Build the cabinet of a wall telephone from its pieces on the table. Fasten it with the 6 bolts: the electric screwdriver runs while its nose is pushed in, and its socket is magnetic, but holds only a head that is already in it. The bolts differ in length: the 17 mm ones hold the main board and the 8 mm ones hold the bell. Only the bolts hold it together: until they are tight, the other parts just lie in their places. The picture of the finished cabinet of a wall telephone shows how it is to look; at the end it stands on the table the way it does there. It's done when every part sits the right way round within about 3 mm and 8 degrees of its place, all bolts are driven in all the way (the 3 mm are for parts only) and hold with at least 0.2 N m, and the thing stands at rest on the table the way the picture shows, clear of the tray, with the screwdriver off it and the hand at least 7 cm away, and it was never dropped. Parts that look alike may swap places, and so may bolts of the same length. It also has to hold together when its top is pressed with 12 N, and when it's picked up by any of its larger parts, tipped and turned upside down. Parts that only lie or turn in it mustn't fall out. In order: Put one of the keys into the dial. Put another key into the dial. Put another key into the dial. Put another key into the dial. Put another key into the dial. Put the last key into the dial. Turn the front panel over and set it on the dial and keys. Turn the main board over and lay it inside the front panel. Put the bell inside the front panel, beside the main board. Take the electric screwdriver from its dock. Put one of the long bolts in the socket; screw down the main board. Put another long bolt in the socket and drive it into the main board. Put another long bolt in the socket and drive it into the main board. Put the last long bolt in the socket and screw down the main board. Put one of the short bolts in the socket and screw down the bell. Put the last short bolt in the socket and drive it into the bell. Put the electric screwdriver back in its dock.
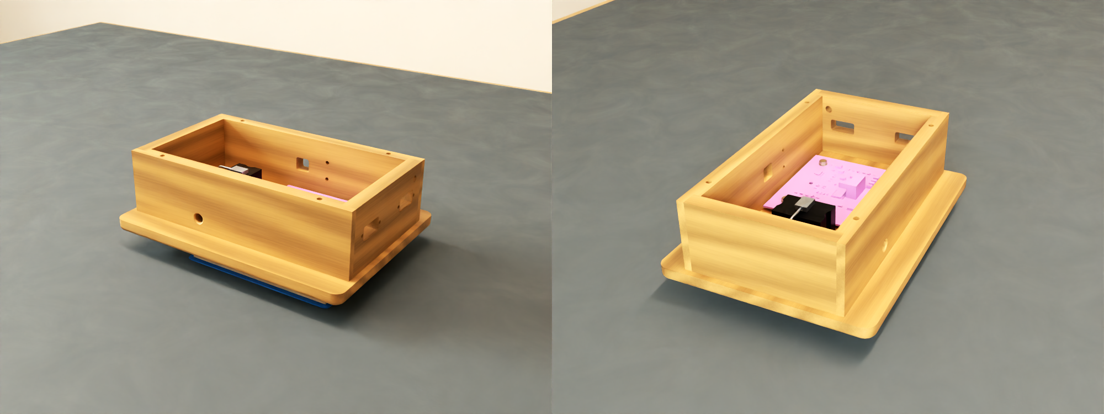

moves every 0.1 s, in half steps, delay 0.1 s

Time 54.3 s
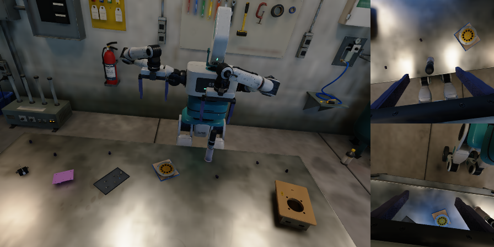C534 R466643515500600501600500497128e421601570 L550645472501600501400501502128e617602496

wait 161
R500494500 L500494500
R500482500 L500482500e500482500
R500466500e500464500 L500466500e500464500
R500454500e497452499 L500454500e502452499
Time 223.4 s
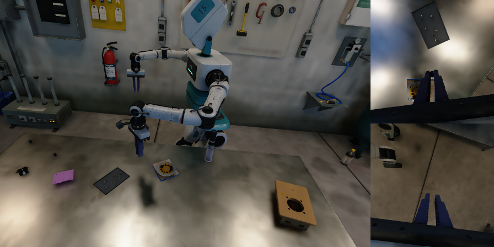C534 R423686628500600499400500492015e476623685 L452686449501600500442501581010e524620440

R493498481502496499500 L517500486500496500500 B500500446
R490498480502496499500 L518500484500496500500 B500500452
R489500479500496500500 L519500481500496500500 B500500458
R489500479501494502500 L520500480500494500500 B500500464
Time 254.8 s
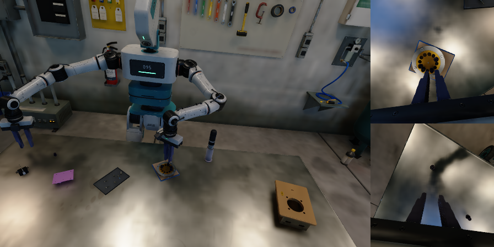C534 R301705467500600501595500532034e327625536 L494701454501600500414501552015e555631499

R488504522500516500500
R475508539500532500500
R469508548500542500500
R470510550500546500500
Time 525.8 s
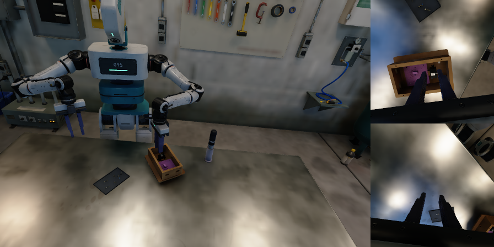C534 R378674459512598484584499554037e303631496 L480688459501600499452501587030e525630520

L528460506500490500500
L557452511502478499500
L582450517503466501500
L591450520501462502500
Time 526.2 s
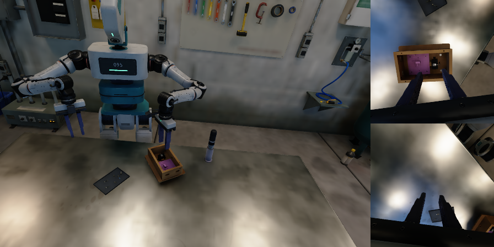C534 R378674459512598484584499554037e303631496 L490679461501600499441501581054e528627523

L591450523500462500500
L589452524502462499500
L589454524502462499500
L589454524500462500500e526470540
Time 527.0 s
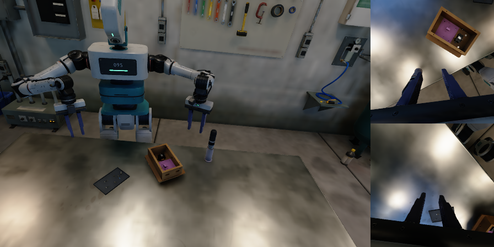C534 R378674459512598484584499554037e303632496 L531658471500600500405500531054e542615541

L591458523501464497500
L587464521500466500500
L573476517500470500500
L544504510501482497500
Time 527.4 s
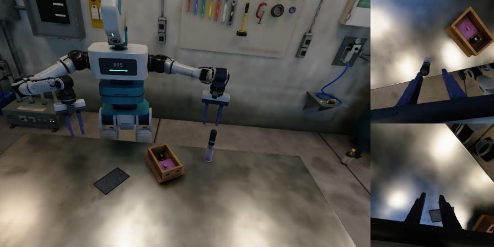C534 R378674459512598483584499554037e303632496 L550650475500600501400500505054e543612544

L517524504501494497500
L503520501
L500508500
hold
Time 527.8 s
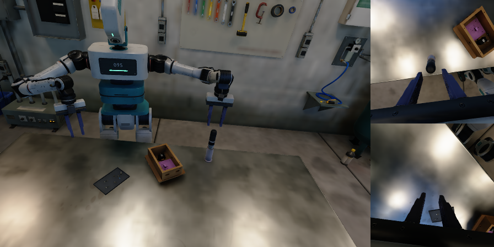C534 R378674459512598484584499554037e303632496 L552653476501600501400501503054e543613545

hold
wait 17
L500504500
L502520499
L504538500
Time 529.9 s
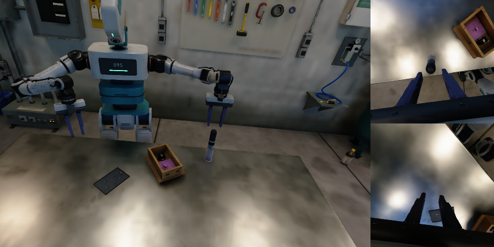C534 R378674459512598484584499554037e303632496 L552654476501600501400501503054e543613545

L504552500
L503558498
L505560497
L504560495
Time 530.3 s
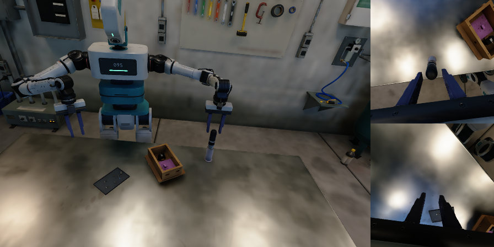C534 R378674459512598484584499554037e303632496 L553666475501600501400501503054e544616547

L502560496e501508509
L498560497
L500556500
L498552501
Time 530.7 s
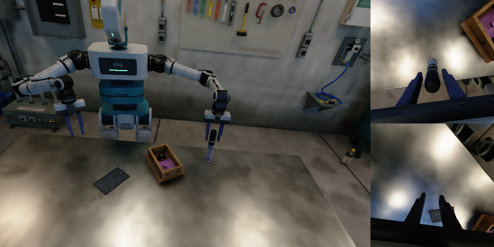C534 R378674459512598484584499554037e303631496 L553681475501600501400501503054e544620549

L499540503
L499528503
L499514503
hold
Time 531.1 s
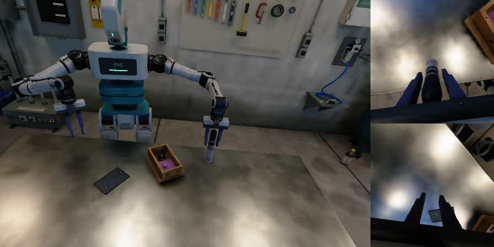C534 R378674459512598484584499554037e303631496 L553687475501600501400501503054e544621550

hold
L500500500500498500460
L500500500500498500460
L500500500500500500460
L500500500500500500460
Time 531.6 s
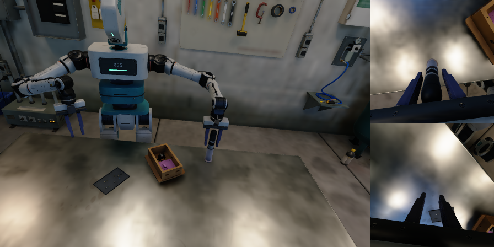C534 R378674459512598484584499554037e303631496 L553687475501600501400501502044e544621550

L497500499500500500490
L497500499500500500490
L498500501500500500490
hold
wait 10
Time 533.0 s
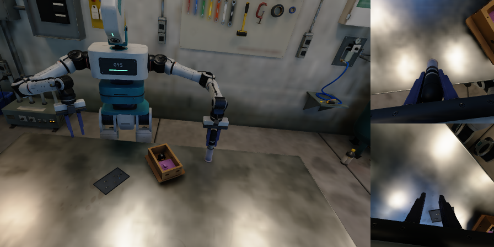C534 R378674459512598484584499554037e303631496 L553687475502600501400502502034e544621550

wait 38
L498494501
L498476501
L497452502
L498428501
L500416500
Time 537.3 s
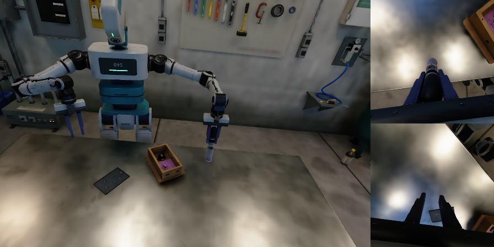C534 R378674459512598484584499554037e303631496 L552678476501600501400501502034e544619550

L500412500
L502414499
L503424498
L502440496
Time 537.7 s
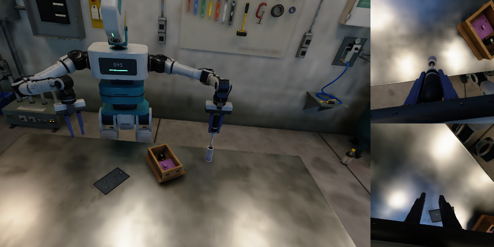C534 R378674459512598484584499554037e303631496 L553660475501600501400501502034e544615547

L501456497
L498468501
L498482501
hold
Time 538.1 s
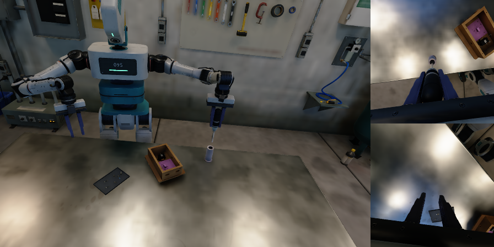C534 R378674459512598484584499554037e303631496 L553653475501600501400501502034e543613545

hold
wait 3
R497500499 L499498498 B500500498
R494500502 L496498493498502501500 B500500493
R488500503500502500500 L488496484500504500500 B500500486
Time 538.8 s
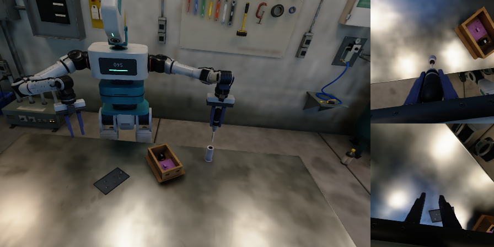C534 R377674459511598484584499554037e303631497 L553654475501600501400501502034e543613544

R482500505500504500500 L480496477500504500500 B500500479
R477500505500506500500 L478498474500506500500e491494475 B500500473
R477500508500506500500 L478498474500506500500 B500500467
R478500510500506500500 L479496475500506500500 B500500461
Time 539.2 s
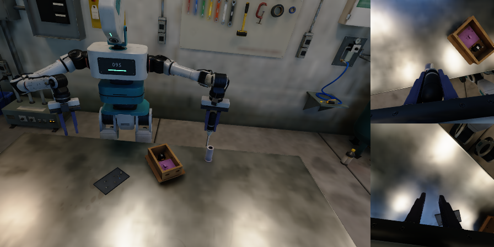C534 R365674463510598482589499545037e293631510 L541654460501600501401500513034e537613527

R479500508500506500500 L478496476499506498500 B500500456
R480500510500504500500 L477498479499504498500 B500500451
R483500511500504500500 L478498481500504500500 B500500446
R483500511500504500500 L478498481500504500500 B500500441
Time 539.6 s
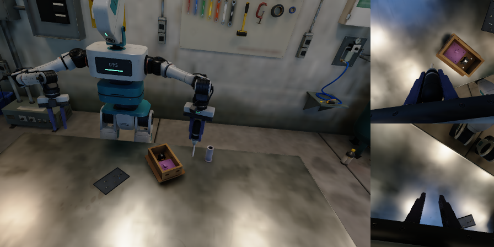C534 R348674471507598481595499530037e284630525 L521653441501600501404501528034e529613511

R483500511500506500500 L476496482499506498500 B500500436
R484500512 L477496486 B500500432
R486500511500504500500 L479496490498504501500 B500500429
R489500509 L480498491 B500500426
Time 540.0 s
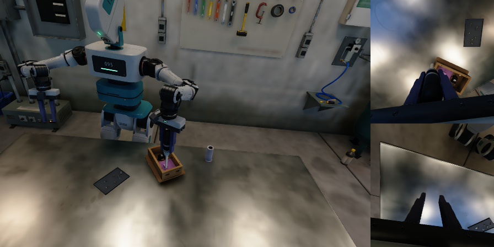C534 R324674490502598480600499505037e274629563 L483653416501600500415501552034e504612479

R492500510500504500500 L481498493500502500500 B500500423
R492500510 L482498495499504498500 B500500420
R492500510500502500500 L485496495 B500500418
R495500508 L489496498 B500500417
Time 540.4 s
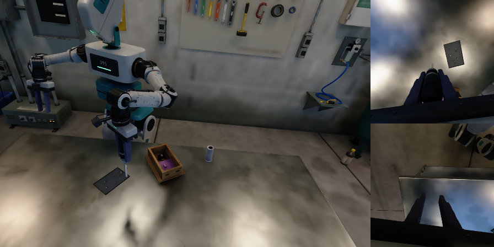C534 R305674515496598480598499479037e275628598 L439654402501600500431501573034e475612458

R499500506501502502500 L493498500500502500500 B500500416
R499500506 L494498502 B500500416
B500500416
B500500417
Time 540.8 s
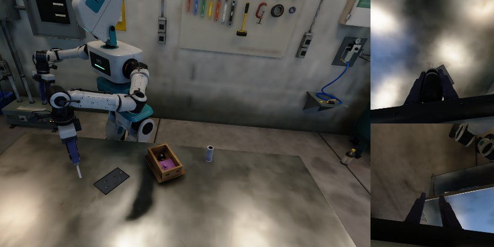C534 R294674541491598482590500456037e282628624 L398654399502600500450501587034e450612447

R502500499 B500500418
R501500497 L504498500 B500500420
R500500496 L506498498 B500500421
R501500494500498500500 L508498497501498502500 B500500424
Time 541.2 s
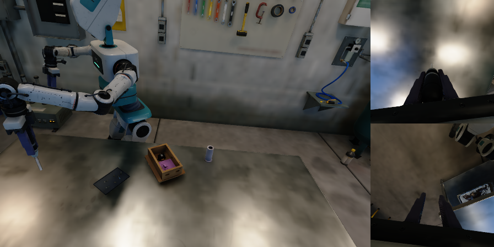C534 R290674570487598485576500435037e299628654 L355653407502600499473501596034e417612440

R500500493 L510496496 B500500427
R499500491500498500500 L516496495498496501500 B500500430
R498498489500496500500 L517498494498496501500 B500500434
R499498487 L518498491 B500500438
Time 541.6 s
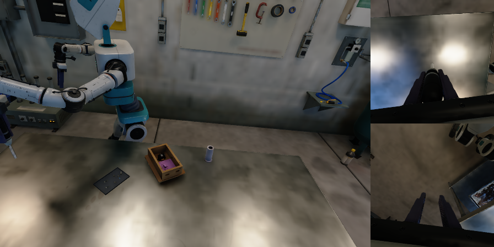C534 R291674596484598488561500421037e319628675 L321653422501600499494501600034e389612441

R498500485500496500500 L519498488500496500500 B500500443
R496502486500496500500 L519498485500496500500 B500500448
R495500484500496500500 L521498484500496500500 B500500453
R495500482500496500500 L523496483500496500500 B500500458
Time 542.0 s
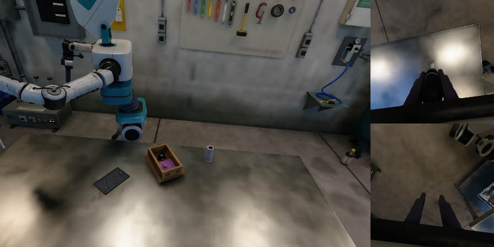C534 R296674613482598490548500412037e335629687 L299654437501600499509501600034e369613444

R495500482500496500500 L524498482500494500500 B500500464
R494500483500494500500 L523498480 B500500470
R493500481500494500500 L525498479502496499500 B500500476
R492500479500496500500 L525498479502494499500 B500500482
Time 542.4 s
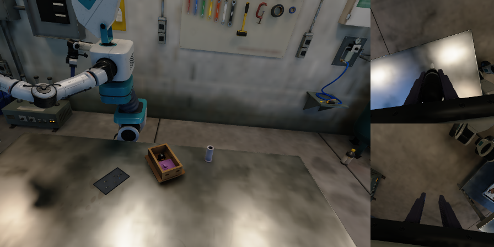C534 R299674622482598491541500409037e345630692 L289653446501600499517501598034e359613447

R490498478500496500500 L525498477501494502500 B500500488
R490498478500494500500 L525496477500494500500
R492500479500494500500 L525496477500494500500 B494500499
R494500483500496500500 L521498482500496500500 B482500500
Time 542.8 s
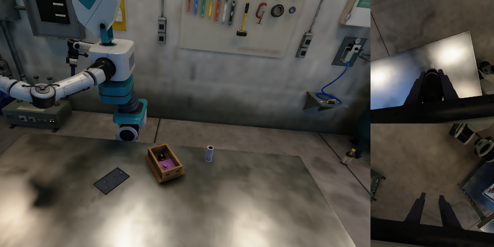C534 R299674621482598491541499409037e346631690 L289653446501600499517501599034e359613446

R499498491 L517496489 B467500500
R502496496501498502500 L512494497 B455500500
R503498498 L506496498498498501500 B446500500
R502500499 B442500500
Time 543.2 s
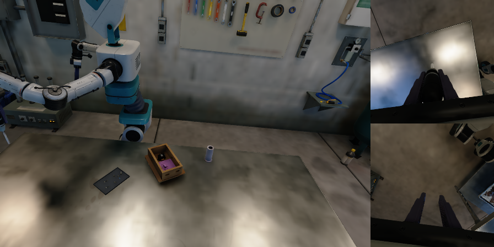C534 R311674619482598491544500410037e356632688 L305654443501600499515500599034e375613444

B443500500
L501496502 B447500499
B455500499
B467500500
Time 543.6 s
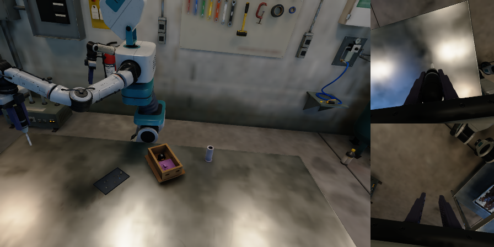C534 R339674619482598491544500410037e386632689 L333653444500600499514501599034e405613445

L497498499502500499500 B481500500
B494500501
R496502498 L499500498 B501500505
R495500492499498498500 L509500492500498500500 B502500511
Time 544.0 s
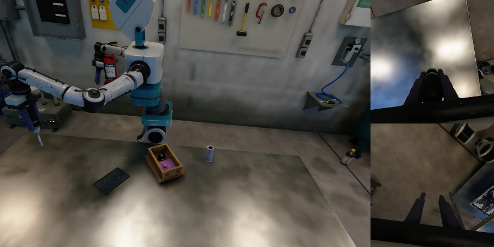C534 R346674619482598491544500410037e391632689 L340653444501600500514500599034e410613445

R495498484500496500500 L521498484500496500500 B500500517
R495498482500494500500 L525496479500494500500 B499500523
R494500480500494500500 L525498479500494500500 B499500529
R493502478500494500500 L526498481500496500500 B500500535
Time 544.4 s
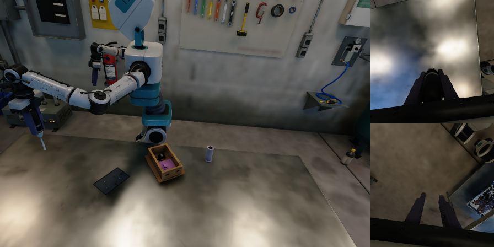C534 R342674609483598489552500415037e380632680 L352653434501600499505501600034e424613440

R495500477 L529498482500496500500 B500500541
R496498479498496501500 L528498484500494500500 B500500546
R497498481498494501500 L526498486500494500500 B499500551
R497500481500494500500e491494487 L527498487500496500500 B499500556
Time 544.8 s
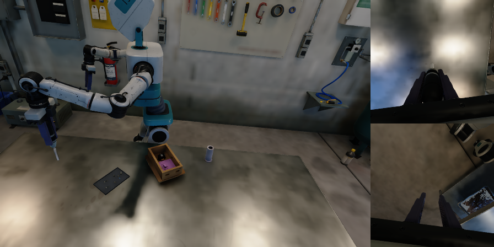C534 R338674592485598487563499423037e368633669 L374654420501600499491501600034e442613437

R500500481501496502500 L527496490500496500500 B500500561
R501500483501496502500 L525496491500496500500 B501500565
R500500486500496500500 L523498492500496500500 B500500568
R500500486500496500500 L523498495500496500500 B500500572
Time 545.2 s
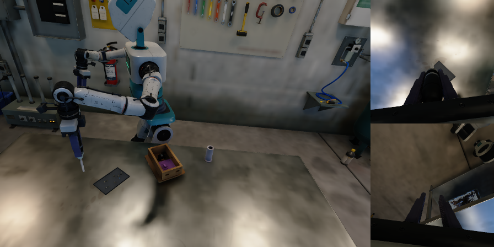C534 R337674566488598484579500439037e351632648 L409653406501600499469501595034e473611437

R503498486498496501500 L522496498500496500500 B500500575
R503498486 L518496498500496500500 B500500578
R502500489500498500500 L514498500 B500500580
R505500492500498500500 L514498500500498500500 B500500582
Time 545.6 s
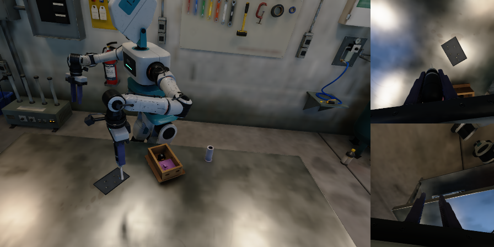C534 R344674533493598481593500464037e335632611 L459653400501600500443501582034e517610450

R504500495500498500500 L513498501 B500500583
R504500495 L509496504500498500500 B500500584
R502500496500498500500 L507496503 B500500584
L506498501 B500500584
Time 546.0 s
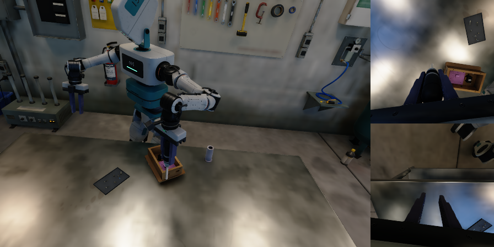C534 R360674504498598480599500490037e330632578 L506653407501600500423501564034e548610471

B500500584
L498498501 B500500583
R499500503 L494496499 B500500581
R496500505 L493496497 B500500579
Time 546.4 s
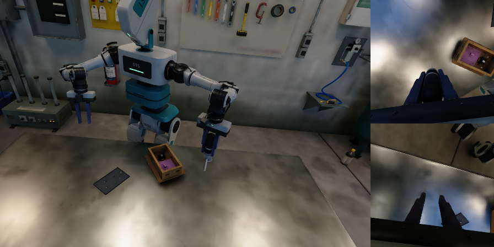C534 R381674482503598481599500516037e333632546 L547654426501600500409501543034e571610497

R493500504499502498500 L492498495502502499500 B500500577
R493500504 L491498494 B500500574
R492500505500504500500 L487498491500502500500 B500500571
R489498505 L486496490 B500500567
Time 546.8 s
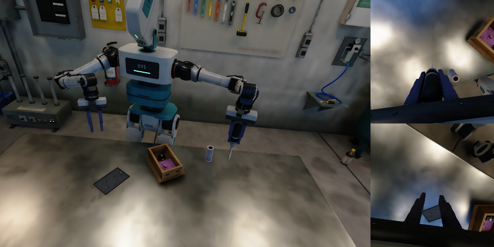C534 R403674468508598482593499537037e341633521 L578654449501600501402501521034e585611523

R487498506498502501500 L487496487500504500500 B500500563
R485500507498504501500 L486496485500504500500 B500500558
R484500505500504500500 L484498482500504500500 B500500554
R483500504500504500500 L485498481499504498500 B500500549
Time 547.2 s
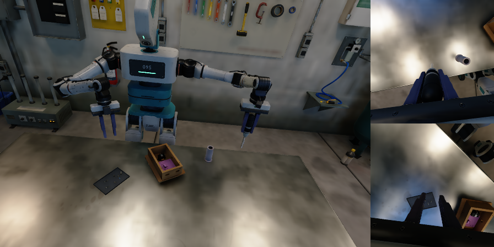C534 R419674462510598483586500550037e349632506 L595653469500600501400500507034e590611539

R484500505500504500500 L484498479499504498500 B500500544
R483500506500504500500 L483496477500504500500 B500500538
R479500504500504500500 L484496475501506502500e495496477 B500500533
R479500504500506500500 L484498475500506500500 B500500527
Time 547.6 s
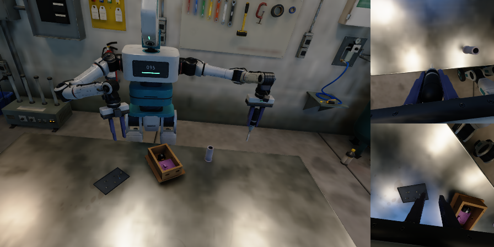C534 R432674459512598484580500560037e357632492 L606653485500600501400500496034e593612556

R479500504502506499500 L483498473499504498500 B500500521
R476500503500506500500 L482498471500504500500 B500500514
R476500503500506500500 L481496470500506500500 B500500508
R476500503500506500500 L483496470500506500500
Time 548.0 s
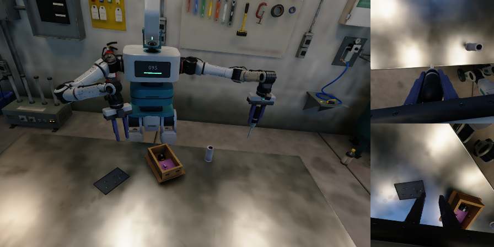C534 R435674458512598484579500561037e358632490 L608654488500600501400500493034e593612557

R480500506500504500500 L486498474500506500500
R484500505 L488498481
R491500501500502500500 L492498491499502498500
R496500500
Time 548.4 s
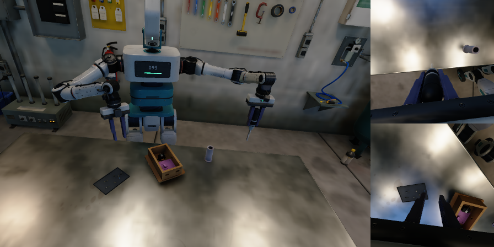C534 R431674459512598484581500559037e354632492 L605653483500600501400500497034e592612553

L500498500500500500500
hold
hold
hold
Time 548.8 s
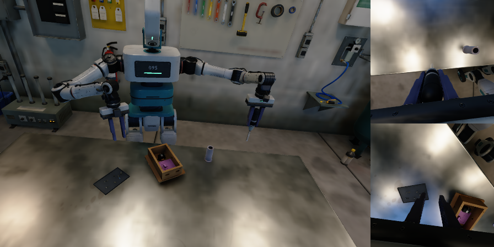C534 R430674459512598484581500558037e354632492 L605654483501600501400501497034e592612552

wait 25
R499498498500500500472
R501494490501498502500
R504496476504494502500
R509518451505488504500
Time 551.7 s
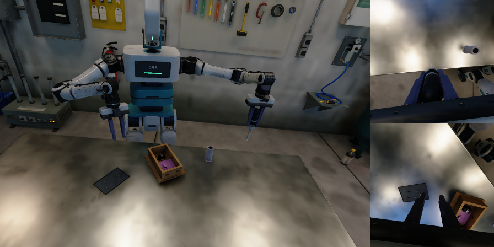C534 R430673456511598486580500560031e356631491 L605653483501600501400501497034e592612552

R514540432506484506500
R513550423507484507500
R512552419505484508500
R513554420505482508500
